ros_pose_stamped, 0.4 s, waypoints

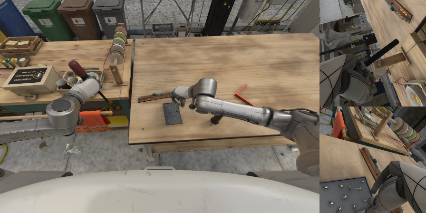R 528 -101 62, 1 0 -100, 64 77 1, 1, tips 18 38 122, 19 64 124, 7 46 78, -11 44 71. L 540 335 230, 76 54 -37, -59 80 -4, 0, tips 23 -67 114, 22 -45 69, 6 -43 69, -11 -39 64. Base. Head 0 58. Camera 123 1 684, 53 0 -85, 0 -100 0
right_pose: {position: {x: 0.5284, y: -0.1014, z: 0.0624}, orientation: {x: 0.341, y: 0.940, z: 0.002, w: 0.005}}
right_gripper: {position: 0.0006}
right_thumb: {thumb_x: 0.0176, thumb_y: 0.0380, thumb_z: 0.1220}
right_index: {index_x: 0.0186, index_y: 0.0639, index_z: 0.1240}
right_middle: {middle_x: 0.0069, middle_y: 0.0456, middle_z: 0.0777}
right_ring: {ring_x: -0.0108, ring_y: 0.0435, ring_z: 0.0713}
left_pose: {position: {x: 0.5399, y: 0.3349, z: 0.2301}, orientation: {x: -0.270, y: 0.783, z: 0.160, w: 0.538}}
left_gripper: {position: 0.0000}
left_thumb: {thumb_x: 0.0231, thumb_y: -0.0665, thumb_z: 0.1136}
left_index: {index_x: 0.0224, index_y: -0.0453, index_z: 0.0685}
left_middle: {middle_x: 0.0057, middle_y: -0.0427, middle_z: 0.0694}
left_ring: {ring_x: -0.0105, ring_y: -0.0393, ring_z: 0.0643}
base: {forward: 0.0000, left: 0.0000, turn_left: 0.000}
head: {pan: 0.000, tilt: 1.013}

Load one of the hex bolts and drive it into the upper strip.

right_pose: {position: {x: 0.5190, y: -0.1174, z: 0.0584}, orientation: {x: 0.299, y: 0.954, z: 0.002, w: -0.001}}
right_gripper: {position: 0.0010}
right_thumb: {thumb_x: 0.0170, thumb_y: 0.0377, thumb_z: 0.1221}
right_index: {index_x: 0.0184, index_y: 0.0637, index_z: 0.1239}
right_middle: {middle_x: 0.0069, middle_y: 0.0463, middle_z: 0.0793}
right_ring: {ring_x: -0.0108, ring_y: 0.0436, ring_z: 0.0715}
left_pose: {position: {x: 0.5582, y: 0.2776, z: 0.1880}, orientation: {x: -0.277, y: 0.848, z: 0.038, w: 0.450}}
left_thumb: {thumb_x: 0.0238, thumb_y: -0.0698, thumb_z: 0.1117}
left_index: {index_x: 0.0222, index_y: -0.0478, index_z: 0.0640}
left_middle: {middle_x: 0.0055, middle_y: -0.0507, middle_z: 0.0654}
left_ring: {ring_x: -0.0115, ring_y: -0.0465, ring_z: 0.0569}
base: {forward: 0.0000, left: -0.0001, turn_left: 0.000}
